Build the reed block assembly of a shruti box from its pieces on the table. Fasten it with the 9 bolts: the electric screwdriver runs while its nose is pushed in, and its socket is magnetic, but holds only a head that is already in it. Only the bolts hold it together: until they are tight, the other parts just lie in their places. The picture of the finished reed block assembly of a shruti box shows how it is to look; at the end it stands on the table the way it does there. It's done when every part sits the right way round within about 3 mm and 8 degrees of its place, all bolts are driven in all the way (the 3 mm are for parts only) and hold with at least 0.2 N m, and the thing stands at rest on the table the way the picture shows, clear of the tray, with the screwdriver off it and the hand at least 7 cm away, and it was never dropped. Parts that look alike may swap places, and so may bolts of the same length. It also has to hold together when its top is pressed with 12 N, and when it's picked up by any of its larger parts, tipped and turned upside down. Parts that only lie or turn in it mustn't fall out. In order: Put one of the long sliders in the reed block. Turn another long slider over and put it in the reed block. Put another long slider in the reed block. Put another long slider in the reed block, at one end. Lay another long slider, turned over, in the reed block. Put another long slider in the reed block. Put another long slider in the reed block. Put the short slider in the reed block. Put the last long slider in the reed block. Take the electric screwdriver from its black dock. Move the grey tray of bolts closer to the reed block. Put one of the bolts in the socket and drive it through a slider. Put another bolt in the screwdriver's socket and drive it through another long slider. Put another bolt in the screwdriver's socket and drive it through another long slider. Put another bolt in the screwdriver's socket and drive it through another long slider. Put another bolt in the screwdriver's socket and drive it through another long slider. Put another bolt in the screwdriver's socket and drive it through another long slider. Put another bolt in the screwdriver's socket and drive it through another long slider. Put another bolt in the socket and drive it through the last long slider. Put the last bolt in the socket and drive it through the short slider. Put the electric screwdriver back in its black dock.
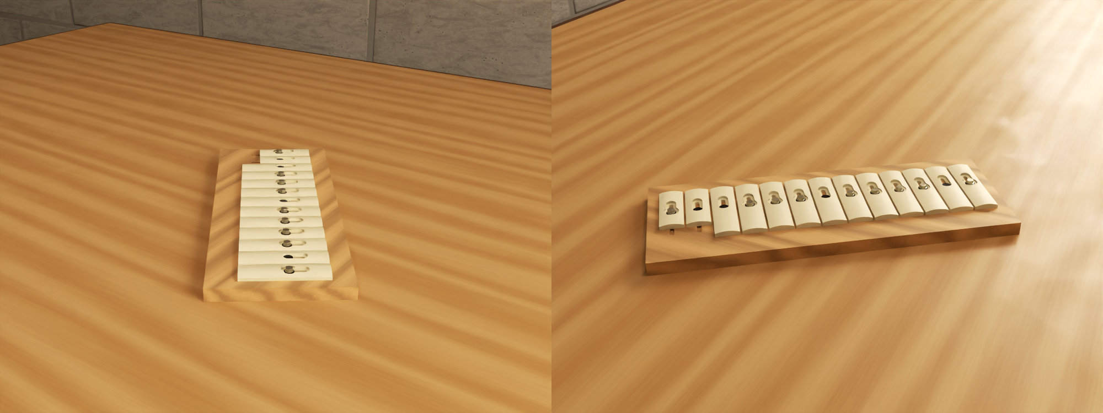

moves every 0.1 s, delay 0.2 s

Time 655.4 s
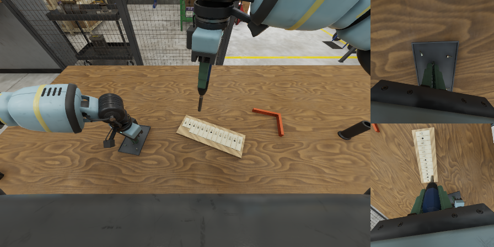C555 R511553320500600500471500404029e581517293 L442625310500600499410501544004e379540276 E500555

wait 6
L500500499
L499500497
L498500496
hold
L499500499
L499500500500500500497
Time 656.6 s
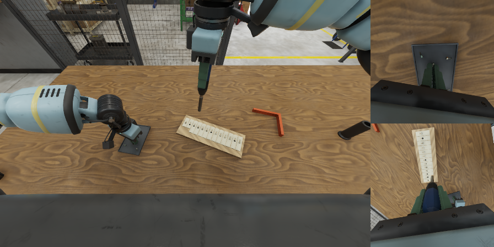C555 R511553320500600500471500404029e581517293 L442625309500600499410501544004e379540276 E500555

hold
L500501500
hold
hold
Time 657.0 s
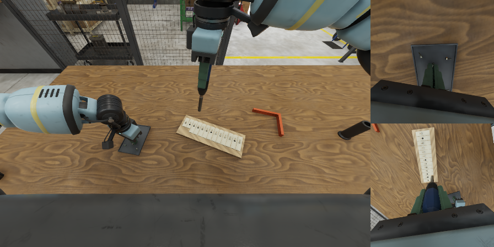C555 R511553320500600500471500404029e581517293 L442625309500600499410501544002e379540276 E500555

hold
L500501500500500500509
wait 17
L500500500
L502492500
L505481501499499501500
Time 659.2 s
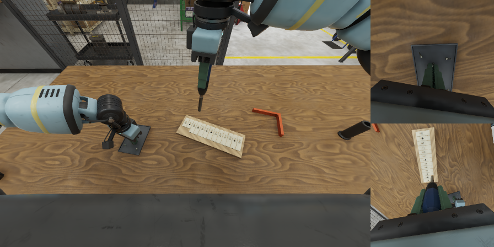C555 R511553320500600500471500404029e581517293 L442625309500600499410501544002e379540276 E500555

R500499500 L513477502492492503500
L523478502482482506500
L531481503476477507500
L536482504474476506500e547500530
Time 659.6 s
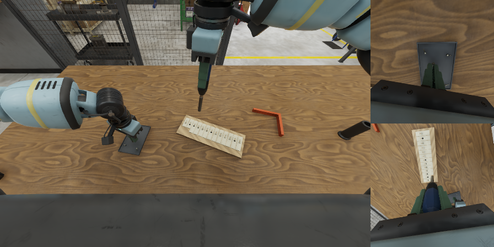C555 R511553320500600500471500404029e581517293 L444619310499600494408501539002e381538278 E500555

L538482502474476503500
L539482502474476501500
L539483503474476498500
L539485504475476495500
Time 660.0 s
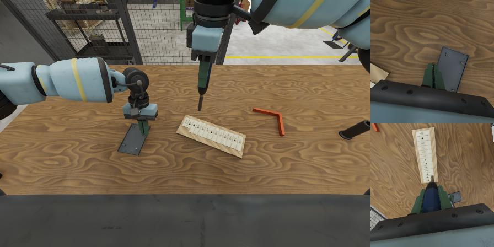C555 R511552319500600500471500404029e581516293 L462608311501588452400500498002e405539292 E500555

L539487506476476493500
L539490507477477491500
L539493509479478490500e519524501
L539494510480478488500
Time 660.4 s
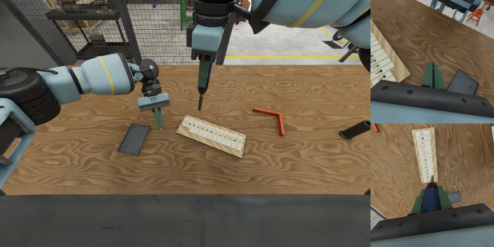C555 R511552319500600500471500404029e581516293 L477602313525566429406500467002e414546295 E500555

L541494511481477486500
L540493511482477485500
R500506500 L536493510485480485500
R501515500 L534494508488482486500
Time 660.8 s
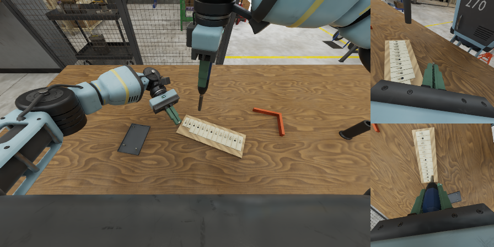C555 R511552319500600500471500404029e581516293 L495599317559535427423500437002e422558295 E500555

R501519501 L529496501493488491500
R501518501 L522499493e501504498
R501512500 L513500493
L505500497
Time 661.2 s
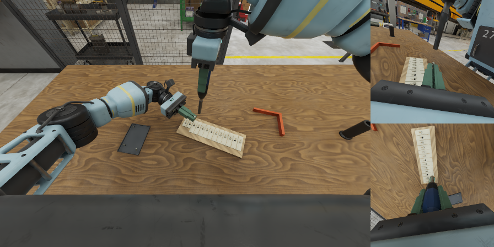C555 R511557320500600500471500404029e582519293 L510596320580509441441500420002e423568292 E500555

L501501499500500500500
L500500499
hold
hold
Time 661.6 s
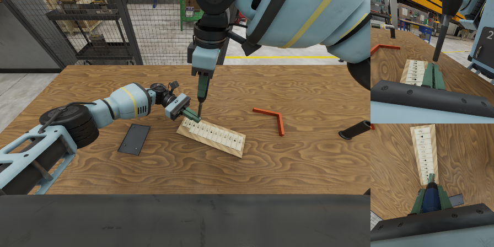C555 R512561320500600500471500404029e583521294 L513596318581509441441500419002e424568292 E500555

hold
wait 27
R500500500
R502502499501500500500
R505504497
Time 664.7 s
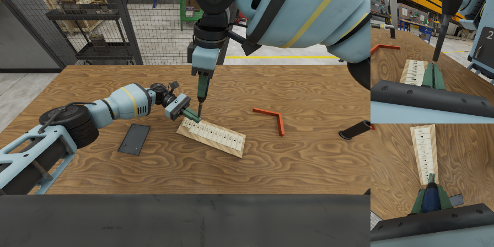C555 R512561320500600500471500404029e583521294 L513596318581509441441500419002e424568292 E500555

R505504497
R503503499
R501503500
R500503500
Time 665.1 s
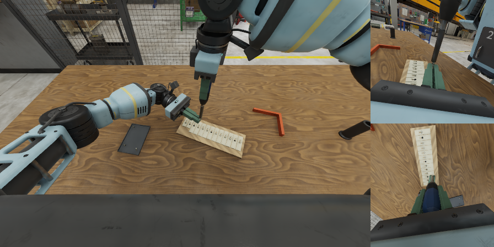C555 R513563319500600501471501404029e585522293 L513596318581509441441500419002e424568292 E500555

R499504500
R499505500
R500505500 L500498500
R500505500
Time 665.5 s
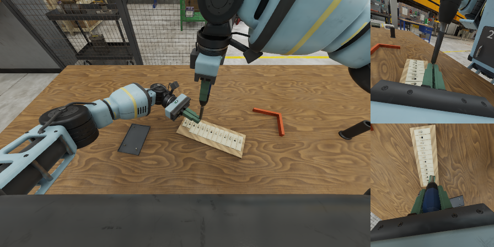C555 R513564319500600500471500404029e585523293 L513597318581510442441500419002e424568292 E500555

hold
R500504500
hold
L500498500500500499509
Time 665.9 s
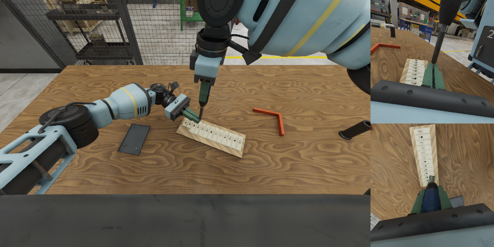C555 R513565319500600501472500404029e585523293 L513597318581510442441500419003e424568292 E500555

R500500500
R500497500
R500497500
hold
